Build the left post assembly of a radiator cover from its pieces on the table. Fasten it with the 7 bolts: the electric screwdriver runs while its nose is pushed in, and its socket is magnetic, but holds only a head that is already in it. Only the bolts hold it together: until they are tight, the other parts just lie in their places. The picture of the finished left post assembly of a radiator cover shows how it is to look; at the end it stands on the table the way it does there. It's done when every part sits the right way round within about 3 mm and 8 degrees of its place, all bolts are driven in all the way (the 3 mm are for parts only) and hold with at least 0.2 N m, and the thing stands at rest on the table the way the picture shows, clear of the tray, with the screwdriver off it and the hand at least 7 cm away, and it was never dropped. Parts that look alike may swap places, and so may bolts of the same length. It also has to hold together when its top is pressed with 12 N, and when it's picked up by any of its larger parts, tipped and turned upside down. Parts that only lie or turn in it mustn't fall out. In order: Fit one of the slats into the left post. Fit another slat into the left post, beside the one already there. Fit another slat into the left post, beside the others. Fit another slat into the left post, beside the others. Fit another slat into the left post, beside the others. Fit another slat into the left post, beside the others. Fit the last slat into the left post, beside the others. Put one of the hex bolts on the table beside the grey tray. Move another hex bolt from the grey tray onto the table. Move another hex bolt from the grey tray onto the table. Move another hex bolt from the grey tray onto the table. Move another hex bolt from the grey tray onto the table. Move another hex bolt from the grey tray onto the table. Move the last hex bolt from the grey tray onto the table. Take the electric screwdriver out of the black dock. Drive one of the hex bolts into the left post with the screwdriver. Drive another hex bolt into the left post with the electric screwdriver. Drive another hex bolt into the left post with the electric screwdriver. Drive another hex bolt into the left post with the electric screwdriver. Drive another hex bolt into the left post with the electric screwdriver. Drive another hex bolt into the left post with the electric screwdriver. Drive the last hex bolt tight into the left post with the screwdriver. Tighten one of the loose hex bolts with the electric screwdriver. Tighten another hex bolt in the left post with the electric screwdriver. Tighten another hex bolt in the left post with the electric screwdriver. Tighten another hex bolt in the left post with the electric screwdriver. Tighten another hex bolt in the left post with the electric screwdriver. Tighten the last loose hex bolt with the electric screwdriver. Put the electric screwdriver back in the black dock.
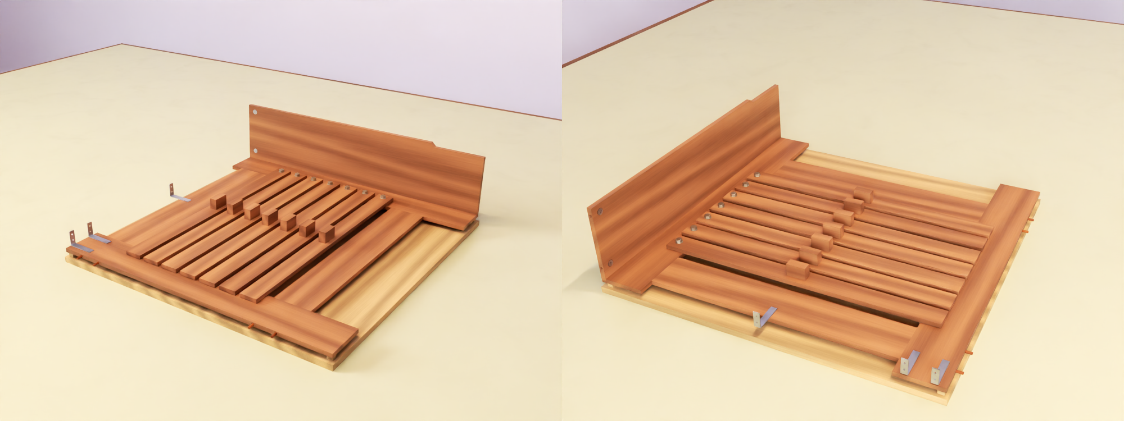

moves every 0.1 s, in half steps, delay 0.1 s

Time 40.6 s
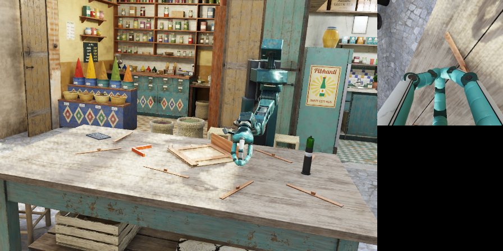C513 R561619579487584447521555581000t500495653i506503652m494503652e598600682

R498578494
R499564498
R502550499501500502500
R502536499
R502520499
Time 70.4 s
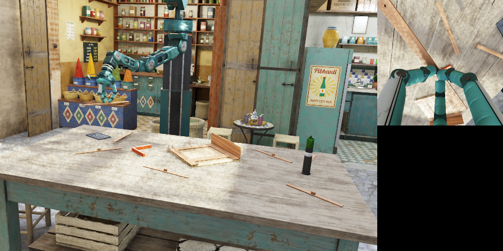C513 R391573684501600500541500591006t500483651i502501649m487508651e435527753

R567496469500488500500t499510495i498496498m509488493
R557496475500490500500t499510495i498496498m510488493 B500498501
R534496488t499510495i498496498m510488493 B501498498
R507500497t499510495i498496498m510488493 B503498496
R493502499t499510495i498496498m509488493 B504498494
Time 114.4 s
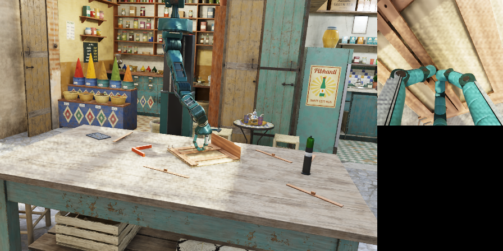C513 R527640700501600504444504417006t500483651i500500649m486508651e494560741

R500504502t499510495i498498498m509489493
Ri498498499m509489494
Rt499510495i499498499m509489494
R502500500500500498500t499510495i499498499m509489494
Rt499510495i499498499m509489494
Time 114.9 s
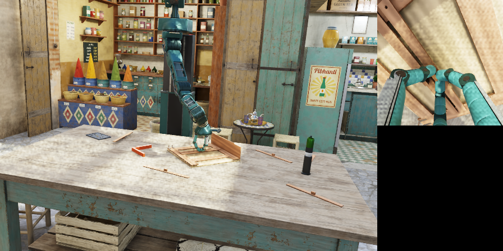C513 R527641700501600504444504417006t500483651i500500649m486508651e494559740

R500500502t499511495i498498499m509489494
Rt499510495i498498499m509489494
R498500502500502500500t499510495i498498499m509489494
R498502500t499511495i499498499m509489494
Rt499510495i499498499m509489494
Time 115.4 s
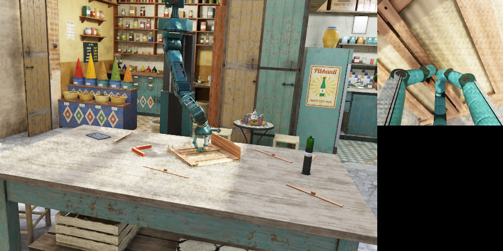C513 R527641700502600504444504417006t500482651i500500649m486508651e493560741

R500500498t499510495i499498498m509489494
Rt499510495i498498498m509489494
R502500500t499510495i499498499m508489494
R502502502500500502500t499510495i499498499m508489494
Rt499510495i499498499m508489494
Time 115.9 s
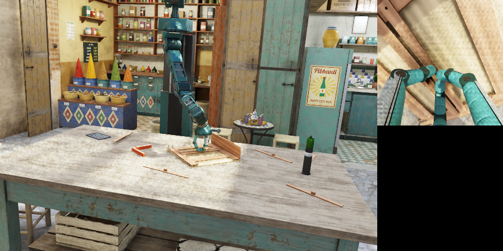C513 R527641700501600504444504417006t500483651i501500649m486508651e494559740

Rt499510495i498498499m509489494
Rt499510495i498498499m509488494
Rt499510495i498498499m508488494
Rt499510495i498498499m508488494
Rt499510495i499498499m508488494
Rt499510495i498498498m508488494
Rt499510495i498498498m508488494
Rt499510495i498498498m508489494
Rt499510495i499498499m508489494
Rt499510495i499498499m508489494
Rt499510495i499498499m508489494
Rt499510495i498498499m508489494
Rt499510495i498498499m508489494
Rt499510495m508489494
Rt499510495m508489494
Rt499510495m508489494
Rt499510495m508489494
Rt499510495m508489494
Rt499510495m508489494
Rt499510495m508489494
Rt499510495m508489494
Rt499510495i498498498m508489494
Rt499510495m508489494
Rt499507497i499499499m506493497
Rt500502499i499500500m501498499
Rt500499500i501500500m499500500
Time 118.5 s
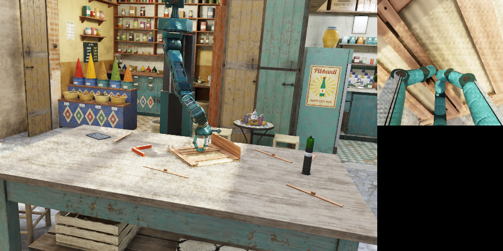C513 R527641700501600504444504417006t500483651i500500649m486508651e494559740

Rt500499500i501501500m499501500
Rt500498500i502501500m498501500
Rt500498500i503502500m498501500
Rt500493500i510506501m493504500
Ri516509503m491505501
Rt500496501i516509503m490506502
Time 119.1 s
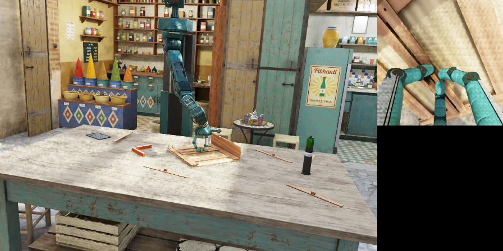C513 R527641700501600504444504417019t500476652i507504649m481511651e494559740

Rt500500501i512507502m492505502
R498498500m493504502
R496494500i503502501
R498488500
R500478502m502499500
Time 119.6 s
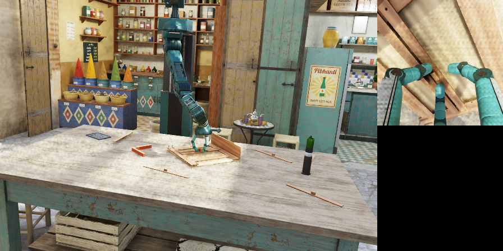C513 R527640700501600504444504417038t500475652i521512652m472516653e494560741

R500476500m506497500
R500486500m506496500
hold
hold
hold
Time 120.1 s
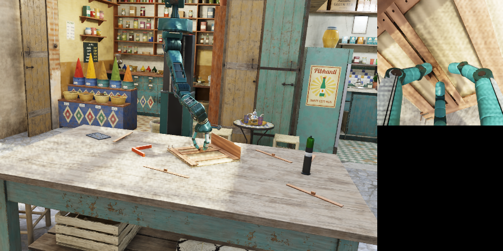C513 R527637701501600504444504417034t500475653i522513653m478513653e493562743

hold
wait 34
R498488500
R494470500498502500500t500499500i501500500
R470468496498512500500t500495500i504503500m496502500
R437476492502524502500
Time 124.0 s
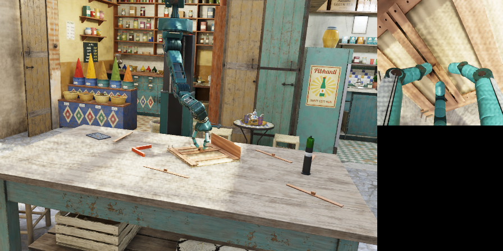C513 R526633700501600503442503418035t500474653i522513653m478513653e490564745

R411490492504532502500
R395502493506536502500
R392508500506540502500
R394510504506542504500
R396510507506542504500
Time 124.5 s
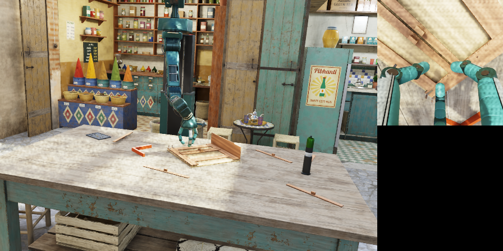C513 R500632699502600507419505441043t500470653i526515653m474515653e476570751

R396510505506542502500
R394510506504544502500
R392510506502544502500
R395508512502542504500
R397504517500542504500
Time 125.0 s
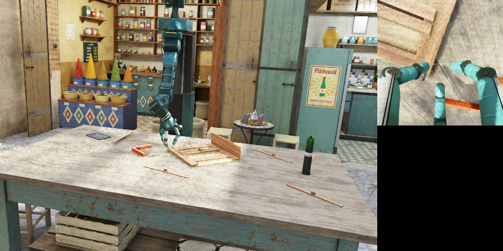C513 R475634701504599510404507474043t500470653i526515653m474515653e466572755

R395498522498544504500
R392496526500544504500
R394496534500542504500
R403496543500540504500
R412498554500542504500
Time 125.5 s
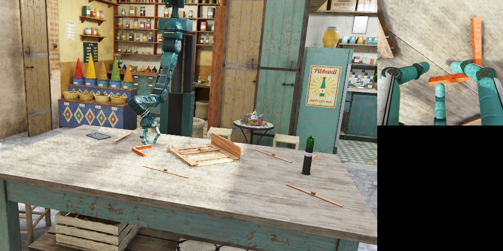C513 R443634708506599508402504518043t500470653i526515653m474515653e455575765

R416500562500542504500
R419502568500542502500
R419502570500542502500
R421500572500542504500
R423496574500542504500
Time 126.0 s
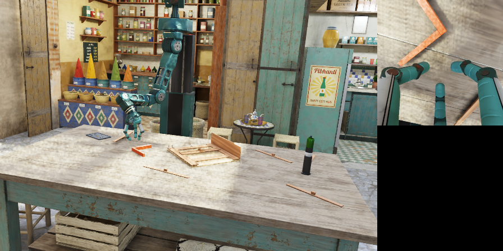C513 R421634726507600505417503555043t500470653i526515653m474515653e452577777

R427492575500542504500
R429488573500542506500
R431486577498542506500
R438484581498540506500
R446488584500538506500
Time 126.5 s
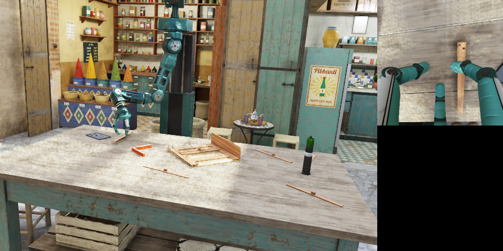C513 R401631746505600501445502583043t500470653i526515653m474515653e450578786

R452492582500536506500
R461496571500532506500
R470500560500526506500
R481508545502518504500
R488518529502512502500
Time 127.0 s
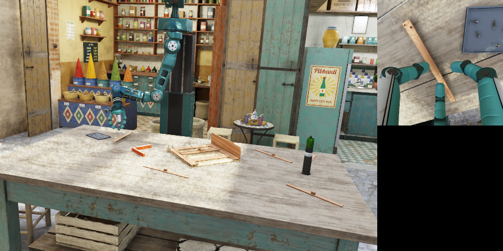C513 R391630764501600499469501595043t500470653i526515653m474515653e450579791

R495516514500506502500
hold
hold
hold
hold
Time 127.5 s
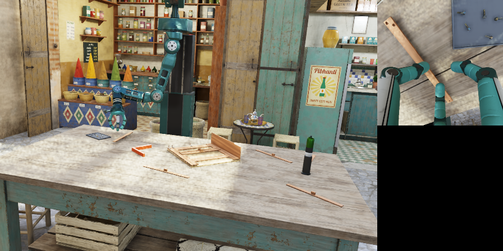C513 R389632768500600500475500597043t500470653i526515653m474515653e451579792

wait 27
R500502500
R500512502
R502524504
R502534504
R502538504
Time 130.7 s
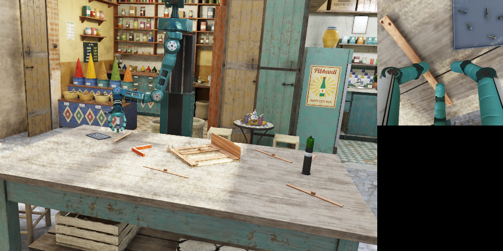C513 R390636769500600500475500597043t500470653i526515653m474515653e451579792

R502538504502500502500
R504534504
R504524504
R502514504
R502506502
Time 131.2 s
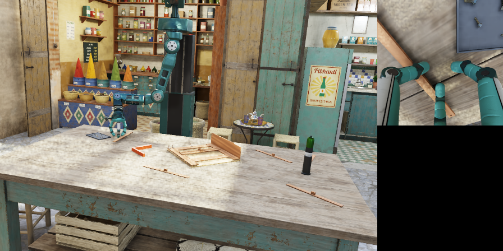C513 R390645770499600501475499597043t500470653i526515653m474515653e452579792

R504502500
R506500498
R510500495
R514500495
R516500495
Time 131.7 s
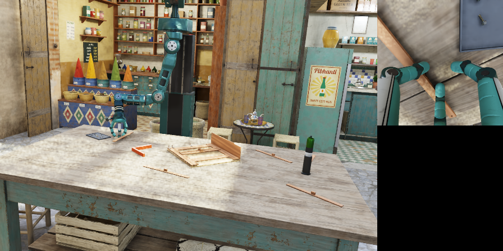C513 R392645769499600501475499597043t500470653i526515653m474515653e453580792

R518500495
R518500495
R518500495
R516500495
R514502495
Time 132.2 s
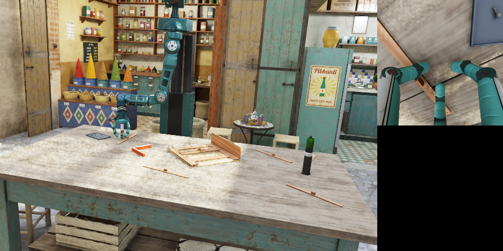C513 R397645768499600501475499597043t500470653i526515653m474515653e458581792

R514502495
R516500495
R516498497
R516500497
R516500497
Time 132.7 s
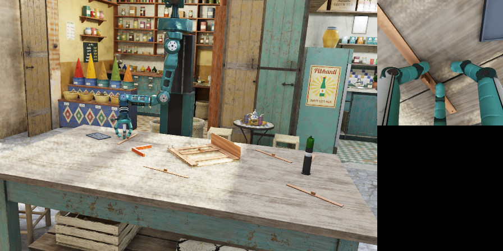C513 R401645767499600501475499597043t500470653i526515653m474515653e462581792

R510500497
hold
hold
hold
hold
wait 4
